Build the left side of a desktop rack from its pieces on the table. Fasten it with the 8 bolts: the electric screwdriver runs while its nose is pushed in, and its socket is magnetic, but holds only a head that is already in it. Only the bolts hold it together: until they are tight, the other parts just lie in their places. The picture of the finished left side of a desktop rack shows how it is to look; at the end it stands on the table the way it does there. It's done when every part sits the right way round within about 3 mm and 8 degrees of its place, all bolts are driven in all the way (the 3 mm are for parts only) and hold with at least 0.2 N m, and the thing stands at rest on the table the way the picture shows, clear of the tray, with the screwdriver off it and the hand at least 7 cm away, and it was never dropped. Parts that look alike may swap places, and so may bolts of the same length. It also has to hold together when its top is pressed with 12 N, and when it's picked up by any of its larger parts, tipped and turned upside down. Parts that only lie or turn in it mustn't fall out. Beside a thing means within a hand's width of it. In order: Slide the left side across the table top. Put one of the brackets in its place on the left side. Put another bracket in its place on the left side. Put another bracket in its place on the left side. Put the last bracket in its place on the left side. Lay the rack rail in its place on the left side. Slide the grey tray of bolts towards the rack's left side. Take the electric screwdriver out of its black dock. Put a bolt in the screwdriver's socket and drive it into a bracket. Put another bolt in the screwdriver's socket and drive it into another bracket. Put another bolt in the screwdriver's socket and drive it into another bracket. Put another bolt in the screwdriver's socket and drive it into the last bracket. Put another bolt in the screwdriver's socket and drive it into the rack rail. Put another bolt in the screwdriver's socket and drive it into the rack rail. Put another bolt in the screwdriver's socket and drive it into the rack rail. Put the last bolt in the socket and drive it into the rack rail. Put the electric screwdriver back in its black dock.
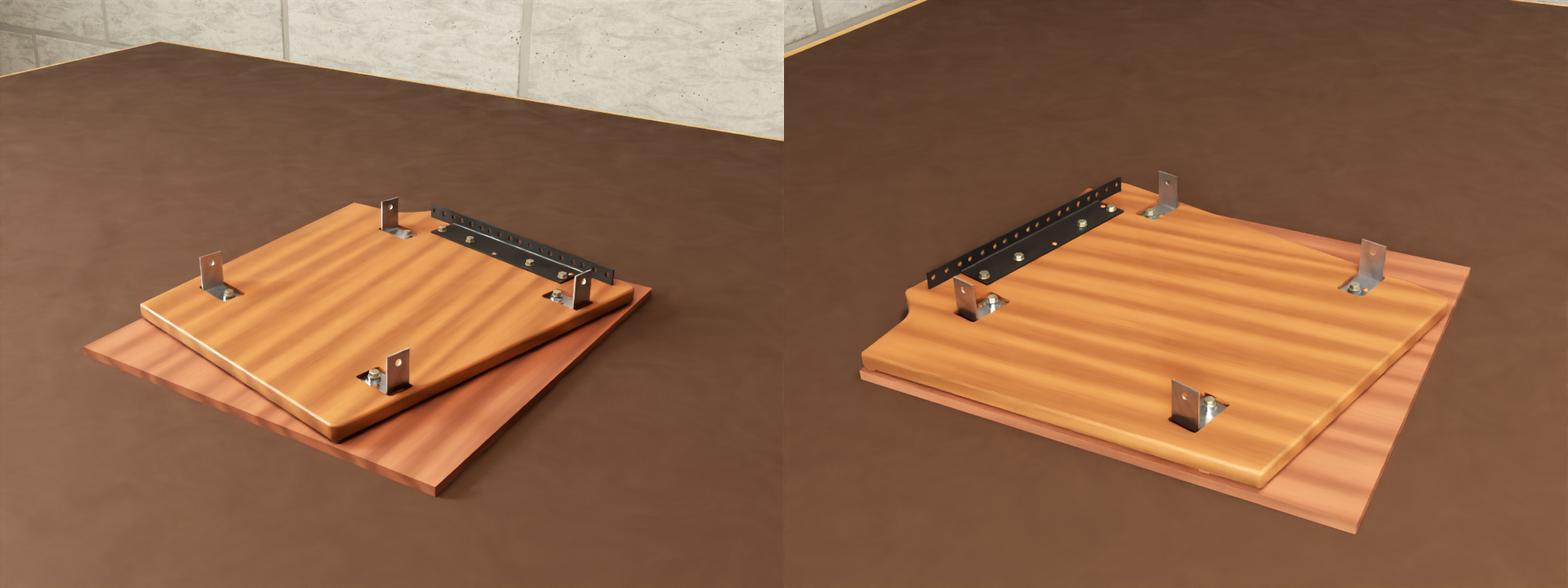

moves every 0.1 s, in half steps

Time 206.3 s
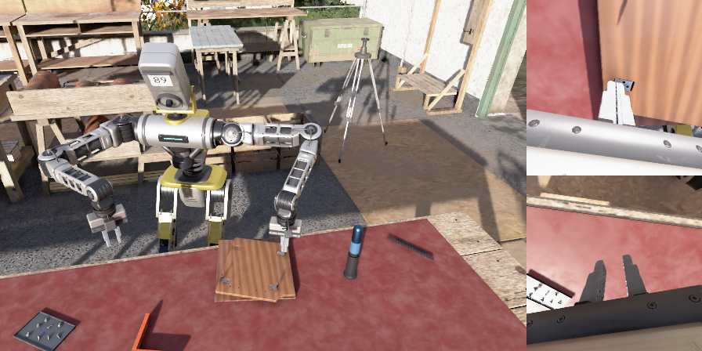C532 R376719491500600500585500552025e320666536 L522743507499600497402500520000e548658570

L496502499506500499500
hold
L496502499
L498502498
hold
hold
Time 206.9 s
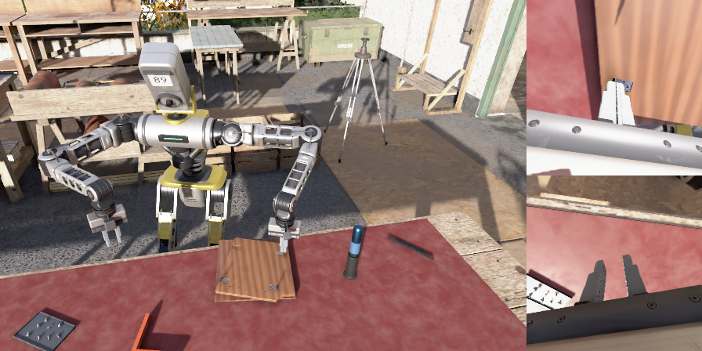C532 R376719491500600500585500552025e320666536 L522744507500600499402500520000e548660568

L500502498
hold
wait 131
L500502498500500500514
L500502498500500500512
hold
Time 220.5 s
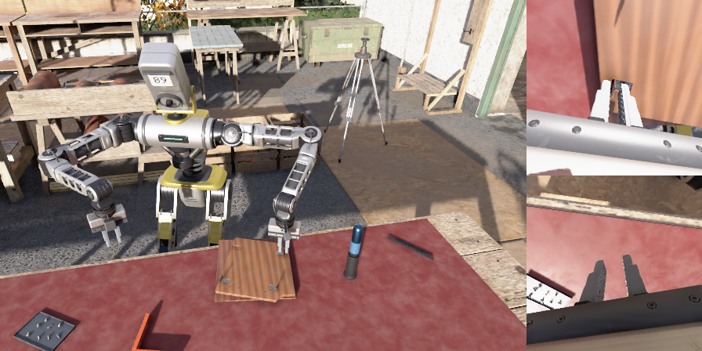C532 R376719491500600500585500552025e320666536 L522744507500600499402500520012e548660568

hold
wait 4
L500498502
L500492500
L502482500
L502468500
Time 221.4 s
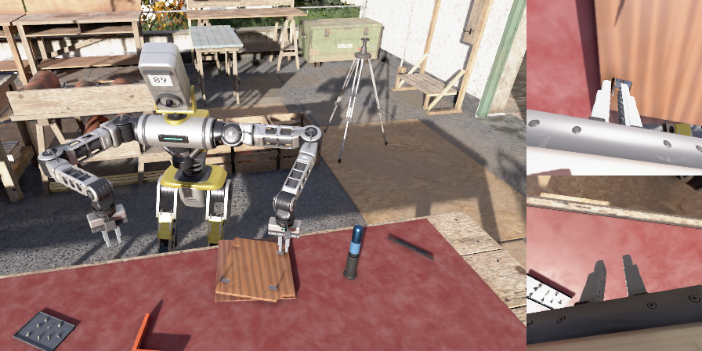C532 R376719491500600500585500552025e320666536 L522742507500600499402500520012e548659569

L500454500
L498448498
L500450500
L500464500
L502478500
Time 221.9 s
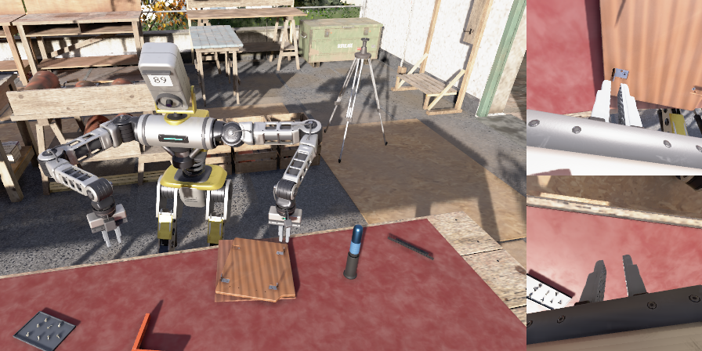C532 R376719491500600500585500552025e320666536 L522730507500600498402500520012e548654572

L502490508500498500500
L506498517
L509500531500494500500
L513500538500492502500
L514500544500490502500
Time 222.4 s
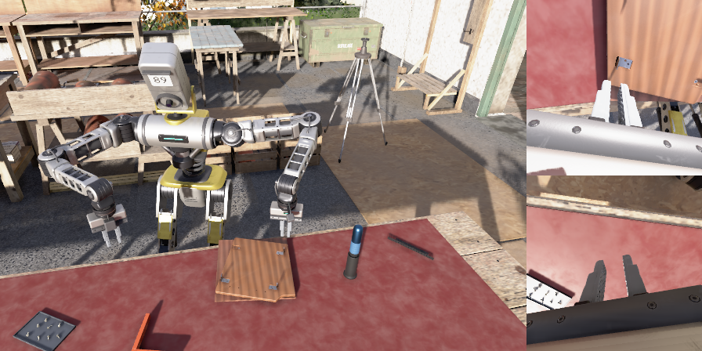C532 R376719491500600500585500552025e320666536 L523728512500600498401500516012e548647576

L514500544500490500500
L510498535
L507500521500496500500
hold
L502500502
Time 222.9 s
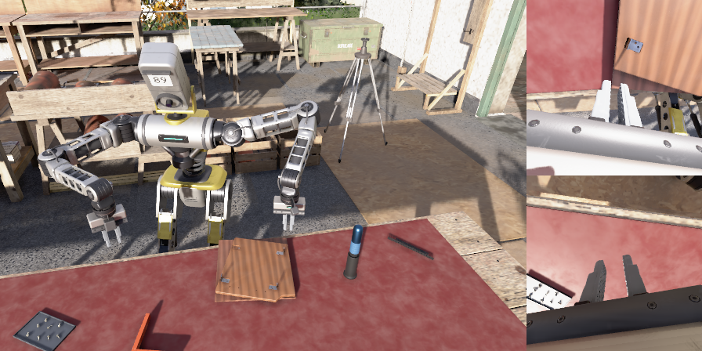C532 R376719491500600500585500552025e320666536 L526728520500600498400500510012e546640582

hold
hold
L500500500
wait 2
B500500498
R497500503500502500500 L497500497 B500500493
R489500505500504500500 L491500490500502500500 B500500486
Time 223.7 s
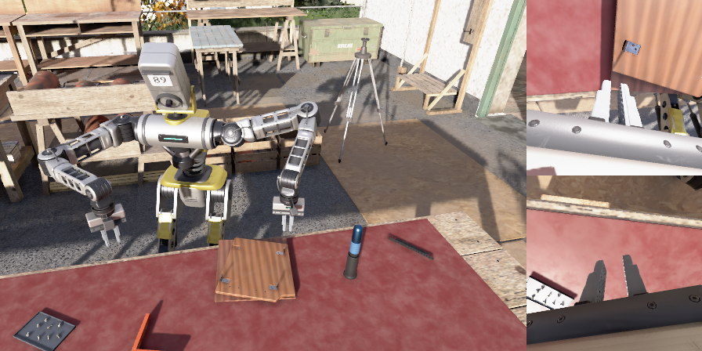C532 R374719492500600500587500550025e319666537 L525728518500600498401500511012e546640581

R481500508500504500500 L484500483500506500500 B500500478
R476500510500506500500 L481500478500508500500 B500500470
R474500512500508500500 L478500476500506500500 B500500462
R473500514500508500500 L476500477500506500500 B500500454
R475502516500506500500 L477500479500508500500 B500500448
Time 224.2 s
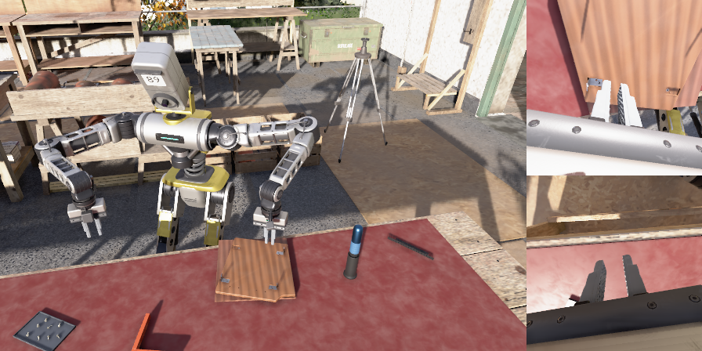C532 R353719503500600500595500532025e307666555 L506728499499600498405500531012e543647560

R479502515500506500500 L477500481500508500500 B500500442
R481500515500506500500 L478500483500506500500 B500500436
R483500514500506500500 L478500486500504500500 B500500431
R485500514 L481500488500504498500 B500500427
R489500513500504500500 L484500491500504500500 B500500424
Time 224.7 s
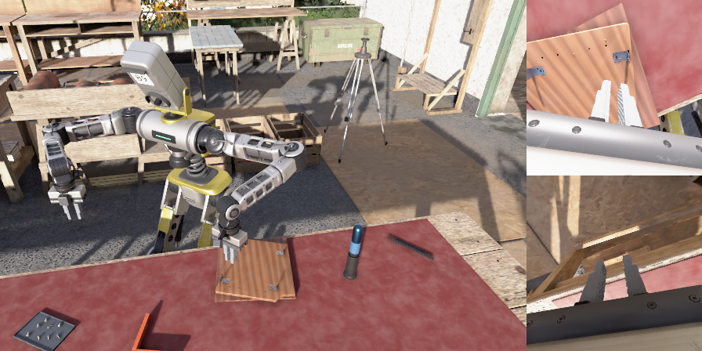C532 R327719529500600500600500502025e297666590 L471728478499600499419500559012e528654526

R492500512 L484500493498504500500 B500500421
R494500512502504500500 L487500497 B500500419
R494500510 L489500498500502500500 B500500418
R495500507500502500500 L493498497 B500500417
L496498499500502500500 B500500418
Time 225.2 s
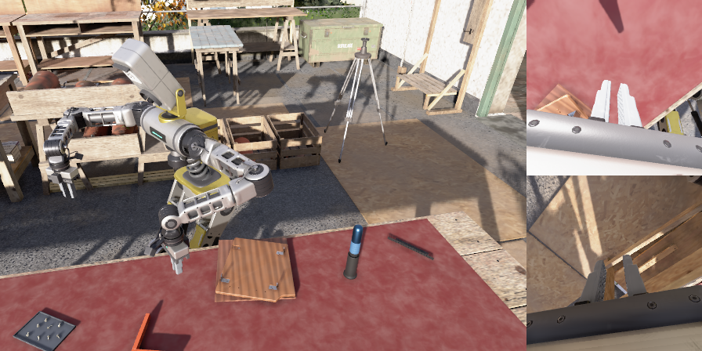C532 R308719564500600500595500469025e300666632 L428728469499600499443500582012e499658495

B500500419
R502500498 L502500500 B500500421
R501500496 L506500501500498500500e505500505 B500500423
R502500491500498500500e498496490 L510502500 B500500427
R501498487500496500500 L512500499500498500500 B500500432
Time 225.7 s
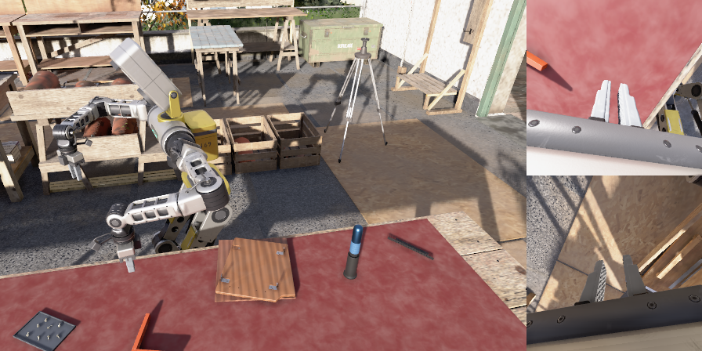C532 R303719596500600500582500443025e314666665 L391728472499600500468500595012e465658478

R500498484500496500500 L516498496500496502500 B500500437
R500502484502496500500 L520502496500496502500 B500500442
R500500482500496500500 L521500493500496500500e516484507 B500500448
R499500480500494500500 L523500491500494500500 B500500455
R499502478500494500500 L523500491500494500500 B500500462
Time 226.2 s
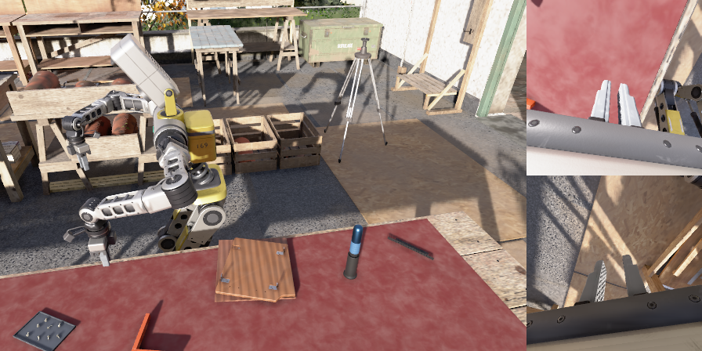C532 R304719615500600500573500431025e328664682 L372728478498600500483500599012e442652473

R498502474500494500500 L527502492500494500500 B500500469
R496498472500494502500 L528500489500494500500 B500500477
R496498472500492502500 L530500487500494500500 B500500485
R495500470500492500500 L532500487500492500500e518464514
R497500470500494500500 L530500487500492500500 B495500499
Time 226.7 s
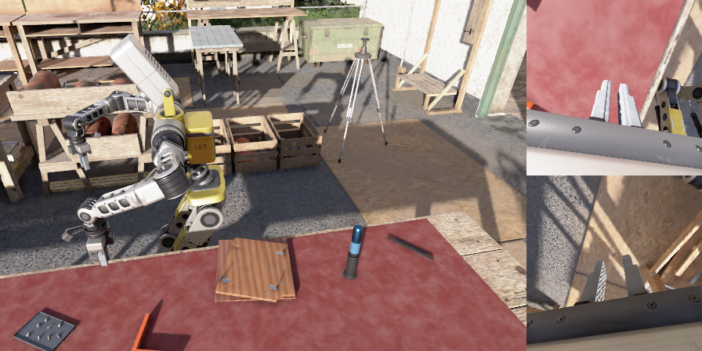C532 R303719615500600500573500432025e331665682 L372728478498600500483500598012e438645474

R499498476500494500500 L524500490500494500500 B483500500
R501498485 L517498494 B469500500
R503498495 L510498498 B457500500
L506498499 B448500500
R500500500 B442500500
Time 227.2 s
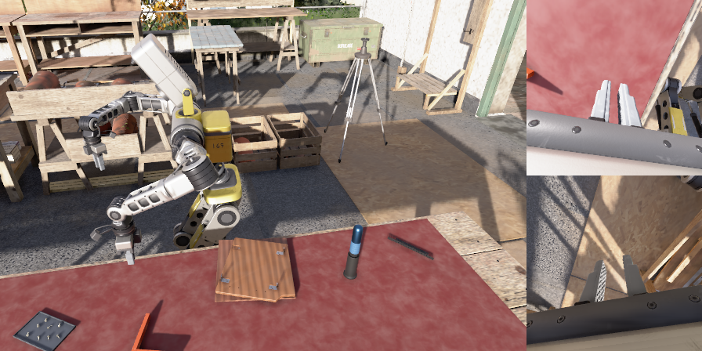C532 R324719615500600501574500433025e347665682 L396728480498600500481500598012e458641479

B439500500
B439500500
B444500500
R500500500 B451500500
B461500500
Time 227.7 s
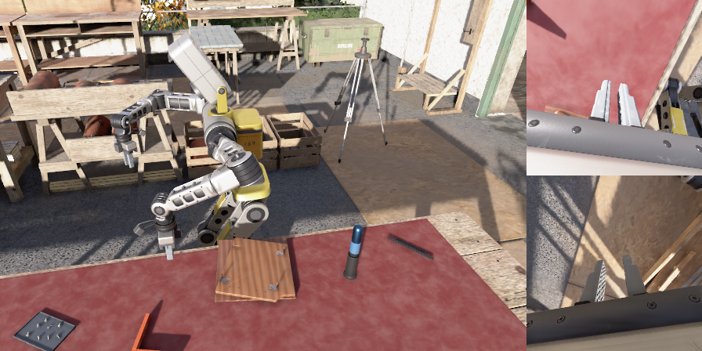C532 R354719620500600500574500433025e378665687 L426728485498600500481500598012e489641484

B474500500
B488500500
R498502498 L498502498500498500500 B498500503
R496502493500498500500 L505502497 B501500510
R498500482500496500500 L517500494500496500500 B501500519
